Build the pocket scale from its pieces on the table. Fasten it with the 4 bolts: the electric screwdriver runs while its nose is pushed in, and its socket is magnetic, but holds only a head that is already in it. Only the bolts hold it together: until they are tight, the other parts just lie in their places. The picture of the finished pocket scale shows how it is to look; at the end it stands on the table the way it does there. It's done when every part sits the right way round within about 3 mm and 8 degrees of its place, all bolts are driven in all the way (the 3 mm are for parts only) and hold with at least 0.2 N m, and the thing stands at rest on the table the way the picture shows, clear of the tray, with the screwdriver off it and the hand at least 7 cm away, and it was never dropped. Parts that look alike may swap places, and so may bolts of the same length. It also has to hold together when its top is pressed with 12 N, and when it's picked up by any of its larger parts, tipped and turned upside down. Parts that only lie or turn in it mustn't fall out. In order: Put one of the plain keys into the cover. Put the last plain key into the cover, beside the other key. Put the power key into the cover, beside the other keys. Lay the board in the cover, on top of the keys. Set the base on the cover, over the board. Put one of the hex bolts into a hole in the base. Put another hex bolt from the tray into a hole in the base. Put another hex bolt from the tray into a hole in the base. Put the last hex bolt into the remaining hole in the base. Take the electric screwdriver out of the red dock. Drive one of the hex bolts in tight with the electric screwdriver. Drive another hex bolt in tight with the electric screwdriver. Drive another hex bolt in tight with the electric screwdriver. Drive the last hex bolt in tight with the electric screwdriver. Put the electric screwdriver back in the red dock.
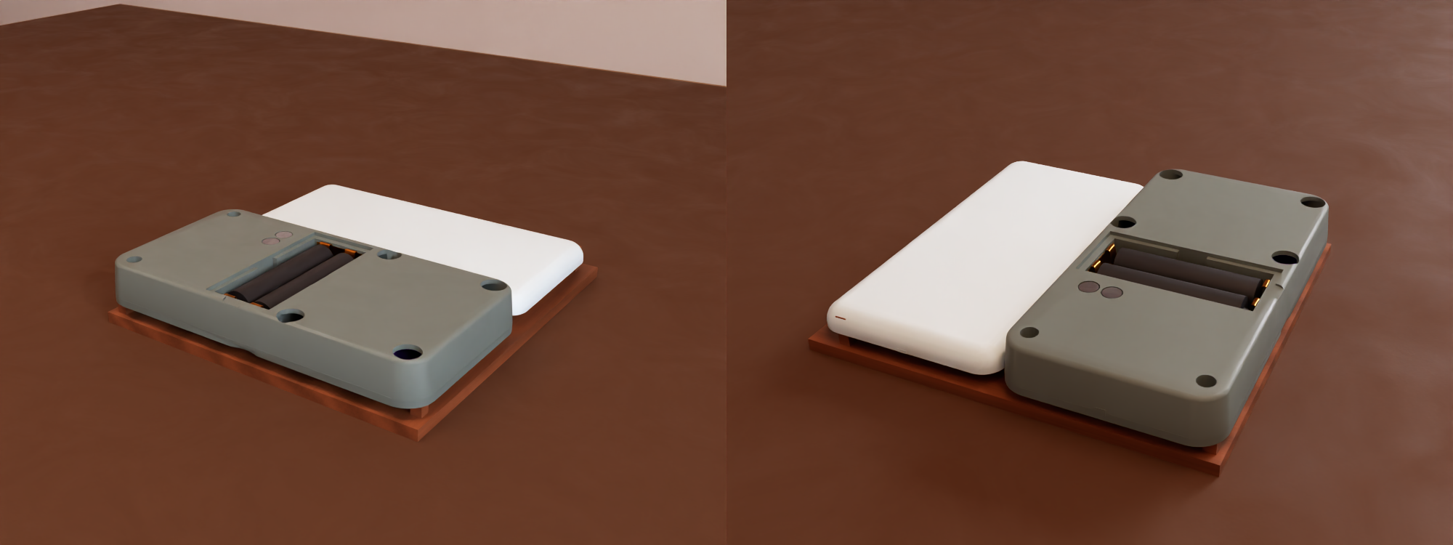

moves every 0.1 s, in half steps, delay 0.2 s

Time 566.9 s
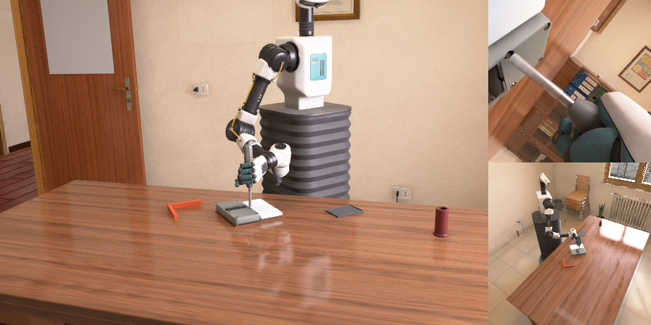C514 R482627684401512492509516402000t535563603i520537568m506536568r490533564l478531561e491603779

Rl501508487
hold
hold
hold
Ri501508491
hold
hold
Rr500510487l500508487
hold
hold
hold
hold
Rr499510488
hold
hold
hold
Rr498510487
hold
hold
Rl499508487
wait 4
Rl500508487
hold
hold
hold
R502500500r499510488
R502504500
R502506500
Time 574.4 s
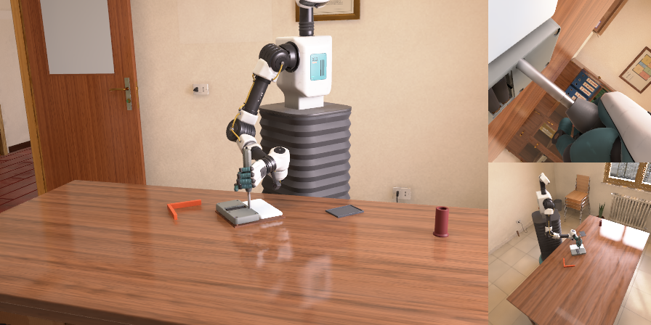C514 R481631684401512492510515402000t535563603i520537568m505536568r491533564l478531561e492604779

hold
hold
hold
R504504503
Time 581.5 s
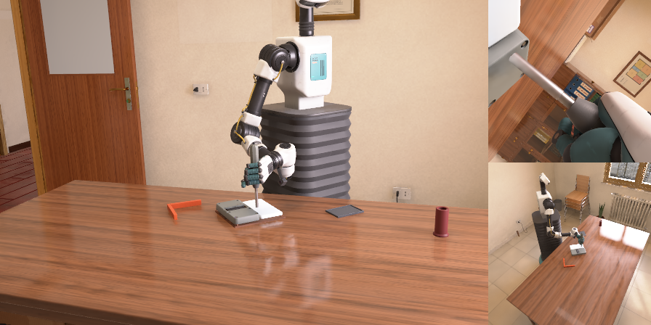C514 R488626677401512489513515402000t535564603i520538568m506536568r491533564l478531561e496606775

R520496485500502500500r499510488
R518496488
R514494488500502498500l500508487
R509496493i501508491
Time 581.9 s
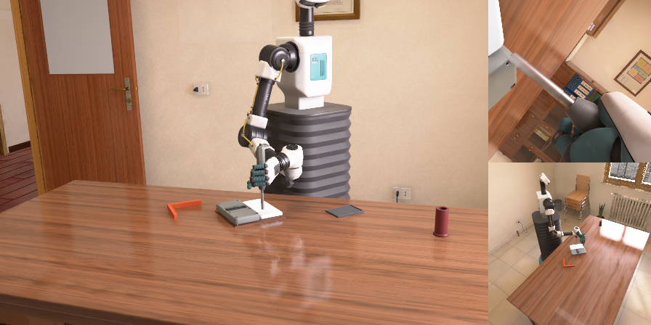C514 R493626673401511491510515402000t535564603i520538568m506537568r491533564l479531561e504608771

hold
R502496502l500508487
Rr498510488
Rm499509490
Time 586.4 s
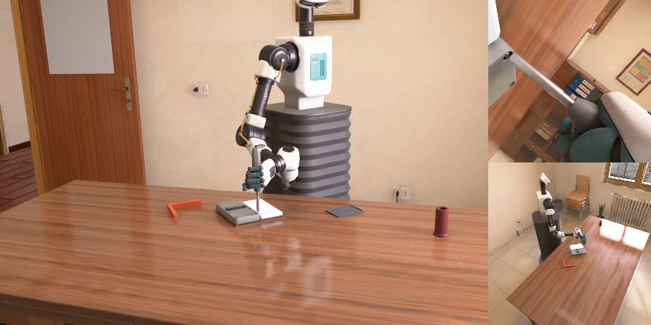C514 R488627670401511492510515402000t535564603i520538568m506537568r491533564l478531561e502607768

hold
hold
Rl500508487
hold
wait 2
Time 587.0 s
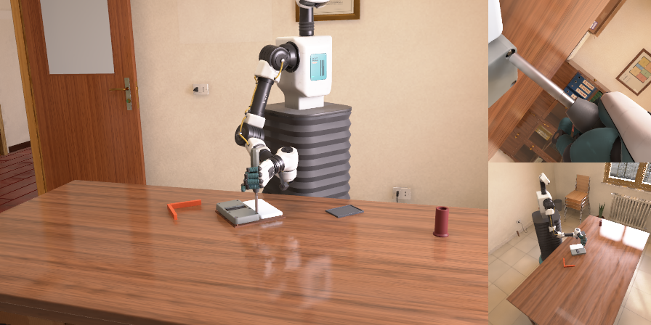C514 R487627670401511492510515402000t535564603i520538568m506537568r491533564l478531561e501606768

Rl501508487
Rl500508487
hold
Rl500508487
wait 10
Rr500510488
Rl500508486
Rm499509489
Rr499510488
Ri501508492
hold
hold
hold
hold
Rr498510488
R502498502
R502502502
R502506500m500509490l501508487
R502506500
R502504500
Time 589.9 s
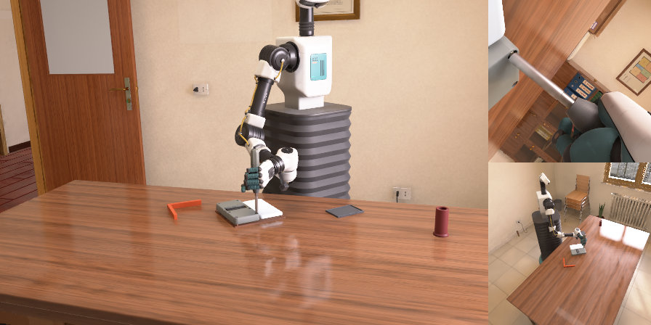C514 R487628670401511492510516402000t535564603i520538568m505537568r491533564l478531561e501606768

R502506502i501508491
hold
R500504500r499510488
R498504500
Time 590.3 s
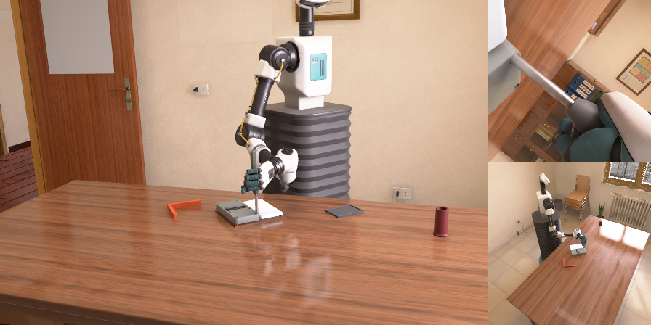C514 R487629670401512492510515402000t535564603i520538568m505537568r490533564l478531561e501606768

hold
R498504502
Rl500508487
R500504502m500509489
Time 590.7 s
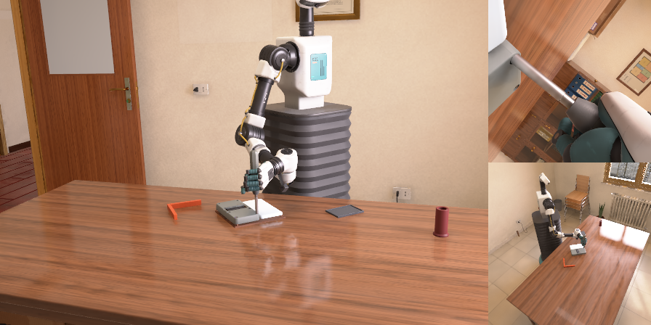C514 R487629670401513492510515402000t535564603i520538568m505537568r491533564l478531561e501606768

Ri500507491
R502502502
R502504502
R504504501
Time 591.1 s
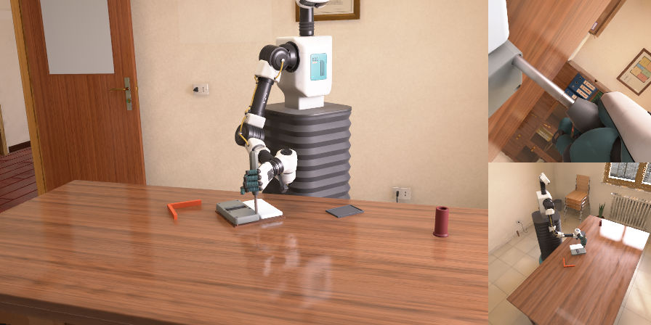C514 R487630670401512492510515402000t535564603i520538568m505537568r491533564l478531561e501606768

hold
R506504503
hold
hold
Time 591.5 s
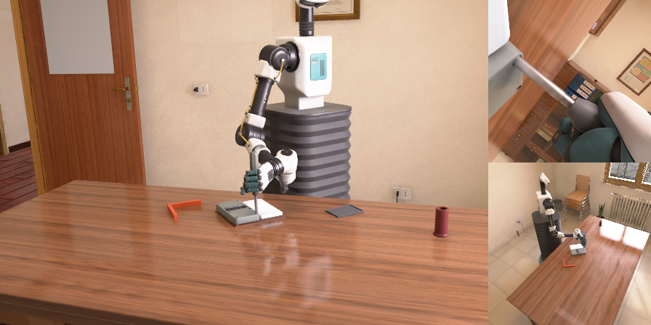C514 R487630670401512492510515402000t535564603i520538568m505536568r491533564l478531561e501606767

hold
hold
R504504501i501507491
hold
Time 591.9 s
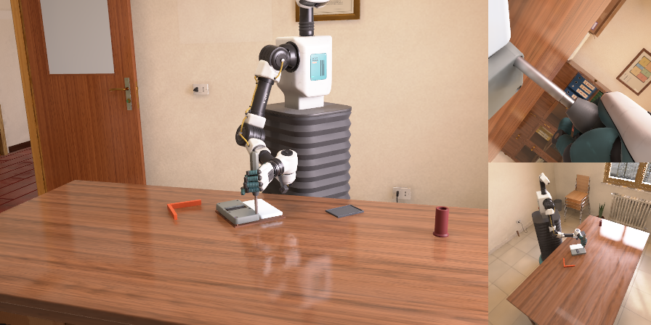C514 R487630670401512492510515402000t535564603i520538568m505536568r491533564l478531561e501607768

R504504503
hold
hold
R504504501
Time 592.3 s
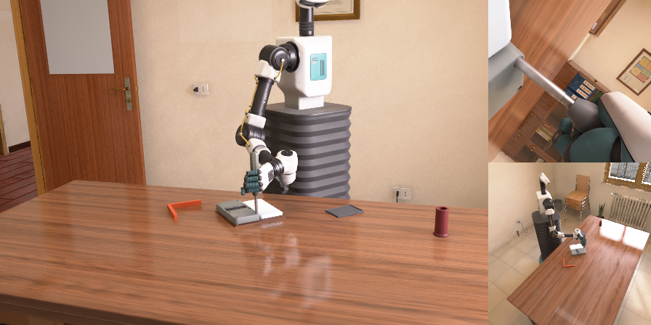C514 R487630670401512492510515402000t535564603i520538568m505536568r491533564l478531561e501607767

Rr500510488
hold
R504504503
Rr499510488
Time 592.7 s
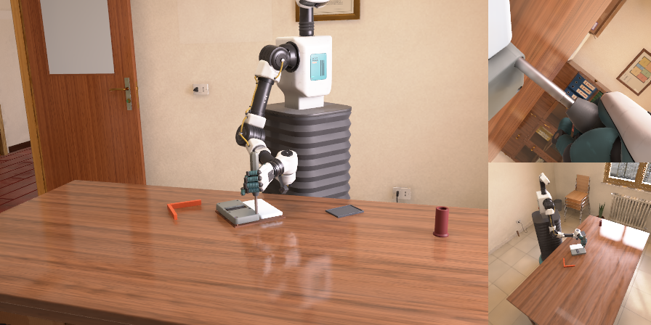C514 R487631670401512492510515402000t535564603i520538568m505536568r491533564l478531561e501607767

hold
hold
R504506501
hold
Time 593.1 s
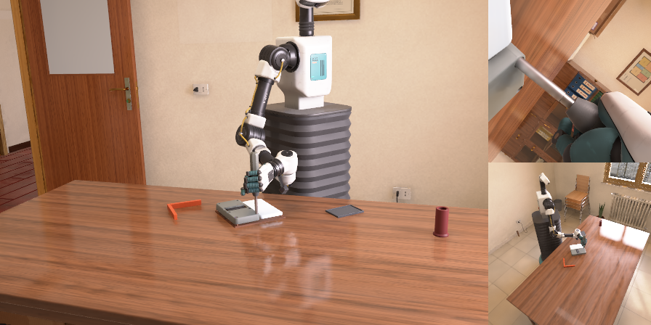C514 R487631670401512492510515402000t535564603i520538568m505536568r491533564l478531561e501607768

hold
R504502503
R504504503
hold
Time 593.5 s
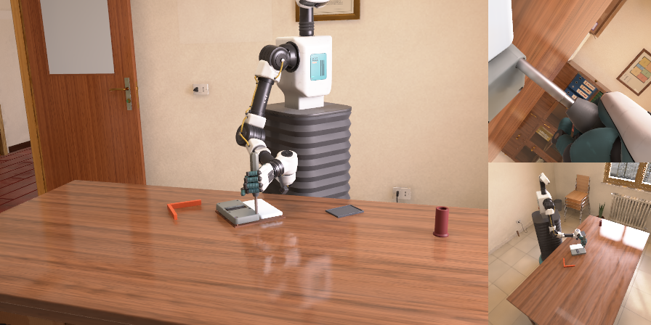C514 R487631670401512492510515402000t535564603i520538568m505536568r491533564l478531561e502607767

Rl500508487
Rm501509490
Rr498510488
hold
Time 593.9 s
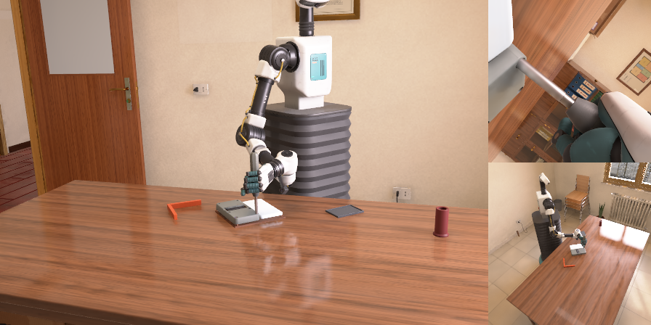C514 R487631670401512492510515402000t535564603i520538568m505536568r491533564l478531561e502607768

Rm500509490
hold
hold
Rr499510488
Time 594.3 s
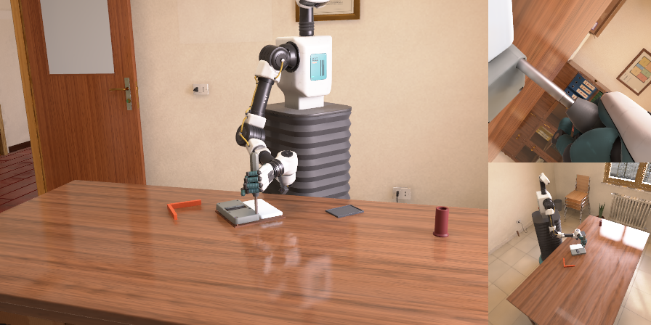C514 R487631670401512492510515402000t535564603i520538568m506537568r490533564l478531561e502607768

hold
R504504501
Rm499509490
hold
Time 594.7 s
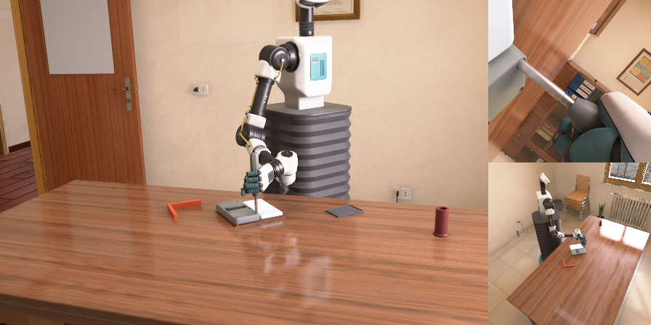C514 R487631670401512492510515402000t535564603i520538568m506537568r491533564l478531561e502607768

R504504503
hold
R504506503i501507490
hold
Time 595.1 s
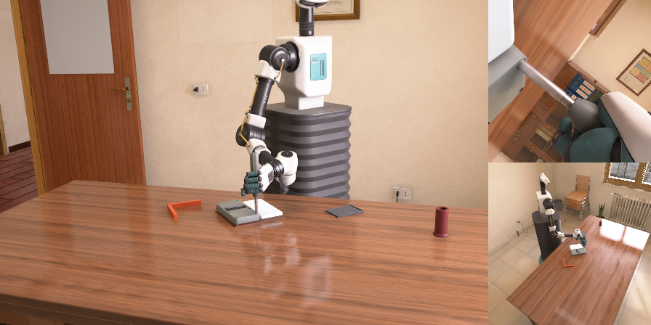C514 R487631670401512492510515402000t535564603i520538568m505537568r491533564l478531561e502607768

hold
Rm500508489
Rl500508486
hold
Ri500507490
hold
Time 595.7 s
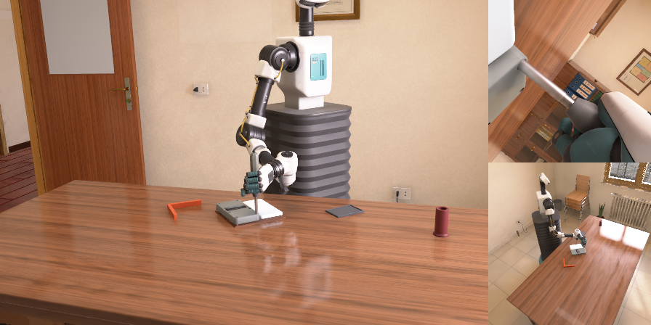C514 R487631670401512492510515402000t535564603i520538568m505537568r491533564l478531561e502607768

Rr500510487
hold
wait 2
R504510501500496498500
R502518500498488498500
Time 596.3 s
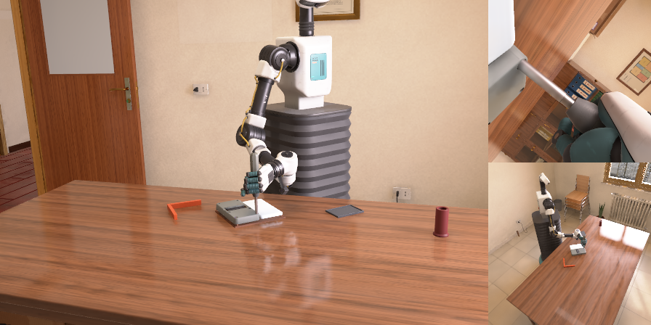C514 R487631670401512492510515402000t535564603i520538568m505536568r491533564l478531561e502607767

R511464495497492510500r499510488
R526376487498504526500
R521392491500504518500i501507491m500509490
R495508505500496488500
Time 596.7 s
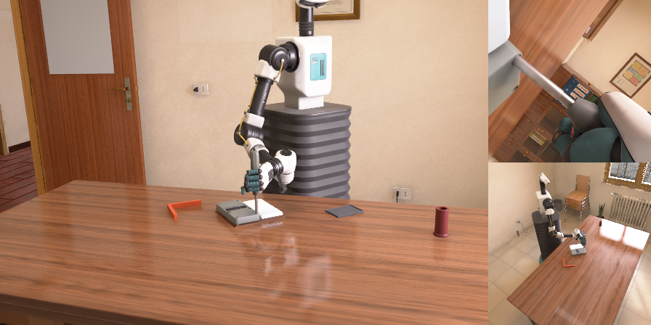C514 R488626669401508487514514402000t535564603i520537567m505536568r491533564l478531561e500606769

R480572515501492478500
R485544510500494486500
hold
Rr498510488
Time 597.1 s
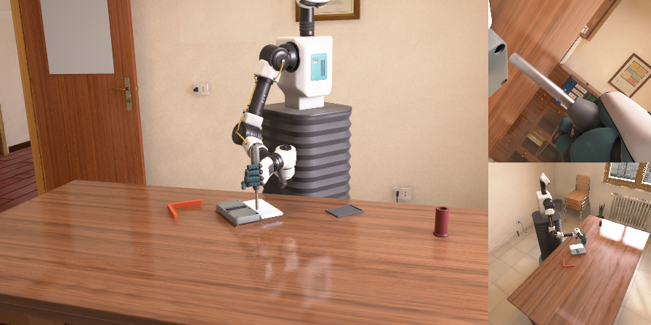C514 R487626669402512485516513402000t535564603i520537567m506536568r491533564l478531561e498605769

hold
Rl501509487
hold
hold
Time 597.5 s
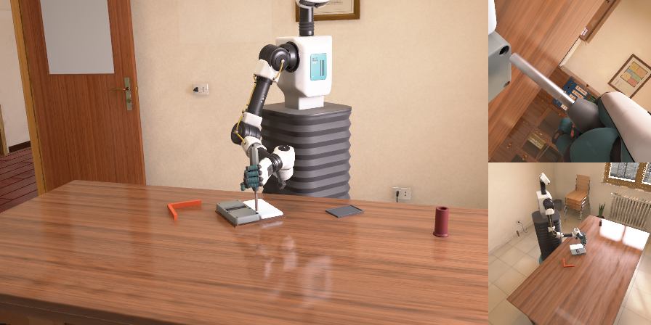C514 R487626669402512485517513402000t535564603i520537567m506536568r490533564l478531561e497605770

Rr499510488
hold
hold
Ri501508491l500508487
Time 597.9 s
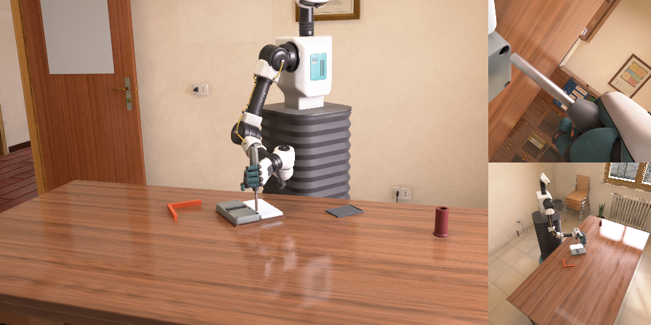C514 R487626669402512485517513402000t535564603i520537568m506536568r491533564l479531561e497605770

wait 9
Rl500508487
hold
hold
hold
hold
hold
hold
hold
hold
Ri500508492
hold
hold
hold
hold
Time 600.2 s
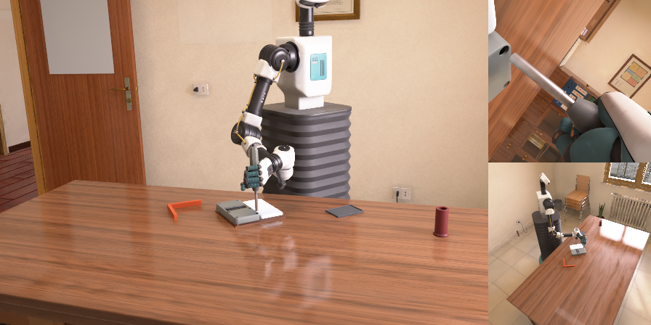C514 R487626669402512485517513402000t535564603i520538568m506537568r491533564l478531561e497605770

hold
Rm500509491
hold
R494494497500502498500
R483492492502504500500
R474492486502506500500i501507491
R472496484502506500500
R476496487502506500500
R479494491
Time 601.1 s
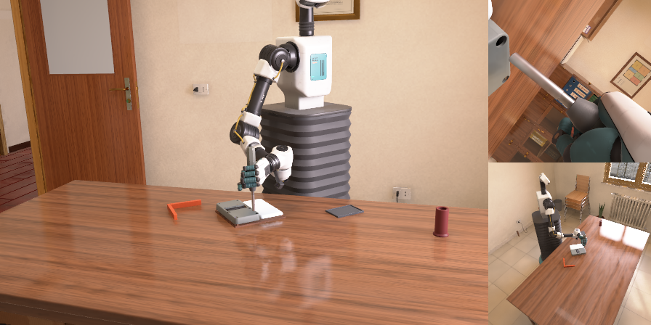C514 R483626668402512487514514402000t535564603i520538568m506537568r491533564l478531561e495604767

R485494494500504498500m500509490
R487494494500504498500
R491494495
Rm499509490
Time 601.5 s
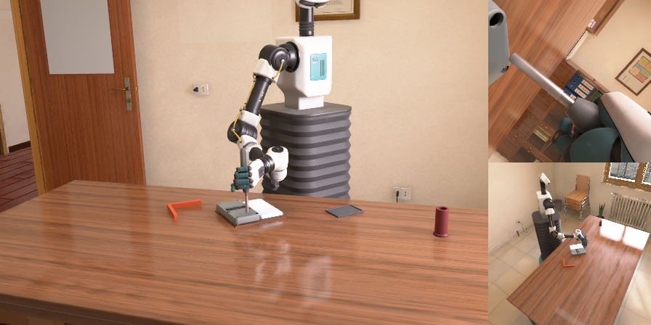C514 R479626665401511490511515402000t535564603i520538568m506537568r491533564l478531561e493603764

R500496502500500500500
R502496502
hold
hold
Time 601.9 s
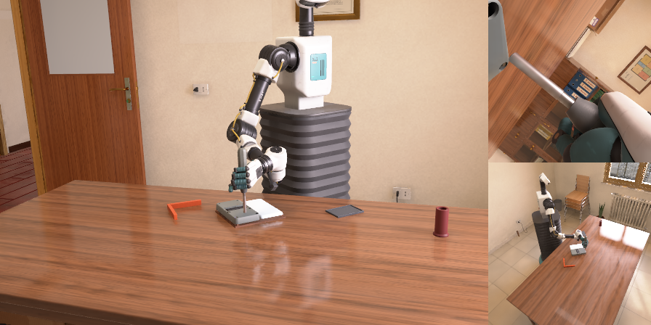C514 R477625664401511492510515402000t535564603i520538568m505537568r491533564l478531561e493602763

hold
Rr499510488
hold
hold
hold
Rm500509489
hold
hold
hold
hold
hold
hold
Rm500509490
hold
hold
hold
Rl500508488
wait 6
Rl500508487
hold
hold
hold
hold
hold
R496498497
R487500494
R479500493
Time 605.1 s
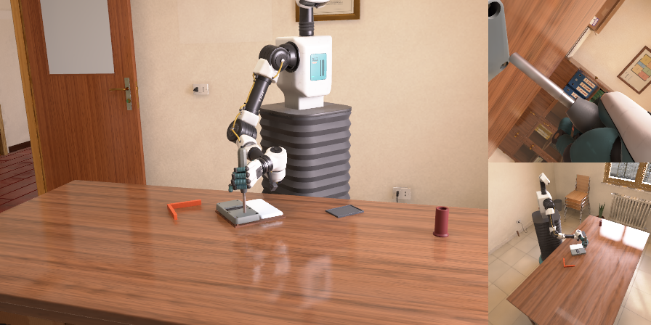C514 R477626665401511492510515402000t535564603i520538568m506537568r491533564l478531561e493602763

R478502495
R482502496
R488500496
R492498497
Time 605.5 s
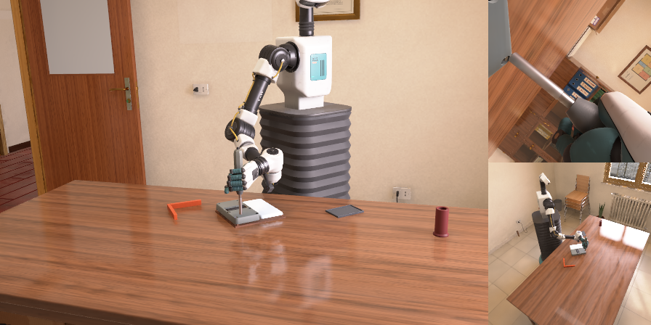C514 R473627663401511492509515402000t535564603i520538568m506537568r491533564l478531561e491601762

R492498499
hold
hold
hold
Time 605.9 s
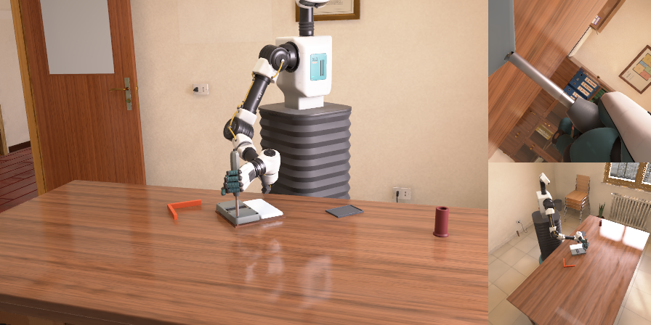C514 R470627662401511492509515402000t535564603i520538568m506537568r491533564l478531561e490600761

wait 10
Ri501507490
Rl500508486
hold
hold
Ri501507491r499510489
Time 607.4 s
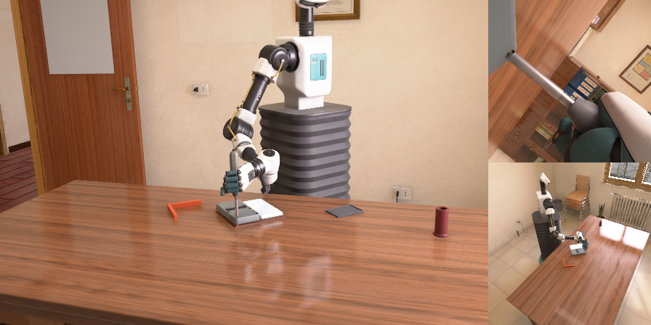C514 R470627662401511492510515402000t535564603i520537567m506536568r491533564l478531561e489600761

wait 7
Rl501509487
hold
hold
R500498500r498510488
R500502500
R500504500
R502506502i500508491l500508487
R502506502r499510488
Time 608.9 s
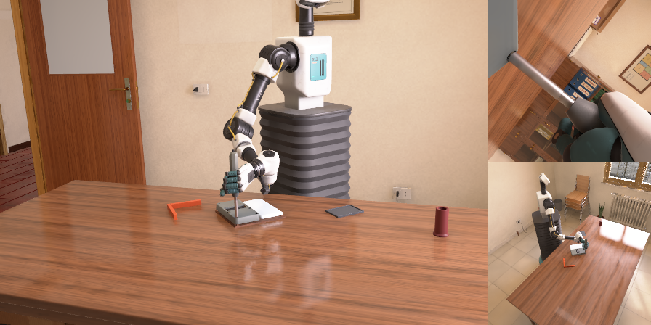C514 R470628662401511492510515402000t535564603i520537568m506536568r490533564l479531561e489600761

R500508502
R500506500
R500504500
R500504500l500508487
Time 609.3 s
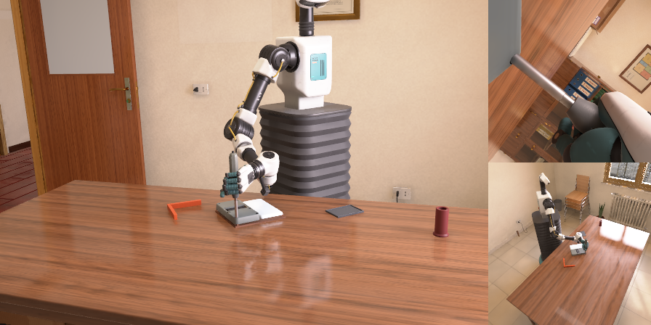C514 R469629662401512492510515402000t535564603i520538568m505537568r491533564l478531561e490600761

R500504500
R498504500
hold
hold
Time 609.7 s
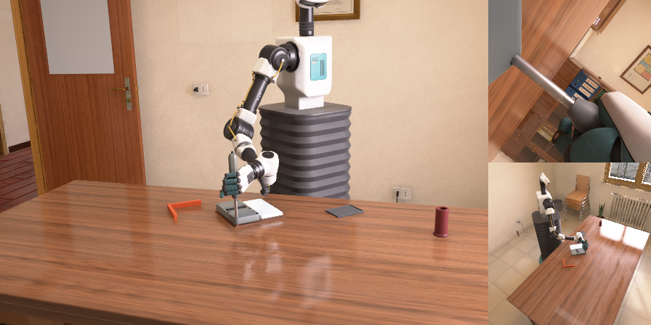C514 R469630662401513492510515402000t535564603i520538568m505536568r491533564l478531561e490600761

hold
Ri501508491
R502504502
R504502503
